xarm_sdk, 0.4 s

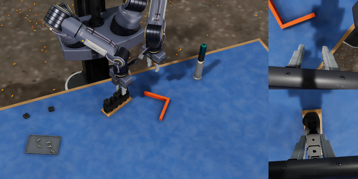R 499 -35 90, 1 -1 -100, 91 40 0, 29. L 470 141 162, -2 5 -100, -91 -41 0, 38. Base. Camera 1579 -388 1469, -59 23 -77, 35 94 1
right.set_servo_cartesian([499.1, -34.9, 90.4, 179.9, 0.8, 113.8])
right.set_gripper_position(226)
left.set_servo_cartesian([470.1, 141.0, 161.6, -179.9, 3.4, -65.6])
left.set_gripper_position(292)
base.move(0.0, 0.0, 0.0)

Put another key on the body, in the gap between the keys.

right.set_servo_cartesian([498.7, -35.2, 92.5, 180.1, 0.9, 113.8])
right.set_gripper_position(292)
left.set_servo_cartesian([470.3, 140.7, 161.7, -179.7, 3.4, -65.5])
